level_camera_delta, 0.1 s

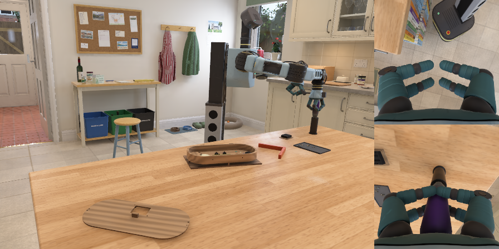R 763 338 1679, 1 100 -9, 76 5 65, 0, tips 19 -7 105, 19 7 104, -19 11 107, -19 -11 107. L 767 298 2054, -24 94 -24, -72 0 70, 8, tips 19 12 109, 19 -12 109, -19 -12 109, -19 12 109. Base. Camera 1228, 1 25 97, 100 -2 0

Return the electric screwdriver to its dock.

R500505499500500500500t500504497i500494496m500489492r500511491 L500500500t500500500i500500500r500500500 B500500500
